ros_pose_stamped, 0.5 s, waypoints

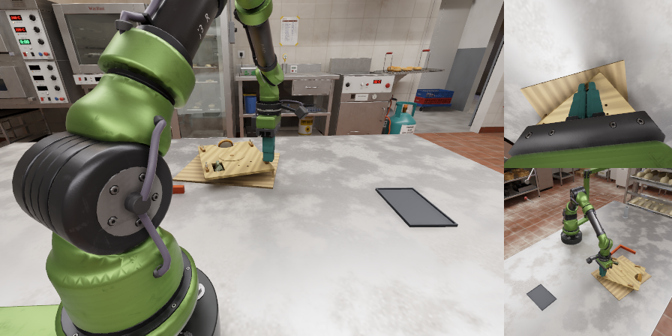R 444 -187 59, 0 0 -100, -95 31 0, 6. Camera -174 -122 314, 90 -2 -43, -3 -100 -1
pose: {position: {x: 0.4440, y: -0.1868, z: 0.0590}, orientation: {x: 0.589, y: -0.808, z: 0.002, w: 0.001}}
gripper: {position: 0.0060}

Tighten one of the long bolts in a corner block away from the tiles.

pose: {position: {x: 0.4401, y: -0.1827, z: 0.0570}, orientation: {x: 0.212, y: -0.977, z: 0.001, w: -0.001}}
gripper: {position: 0.0038}
